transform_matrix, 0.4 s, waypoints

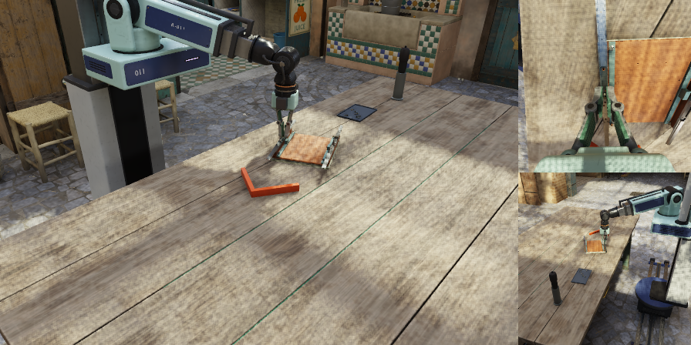R 498 208 51, 0 0 -100, 91 42 0, 5. Base. Camera 1292 -750 610, -60 63 -50, 73 68 0
matrix: -0.415 0.910 -0.002 0.498 0.910 0.415 -0.001 0.208 0.000 -0.002 -1.000 0.051; gripper: 0.005
base: 0.000 0.000 0.000

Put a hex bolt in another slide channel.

gripper: 0.020
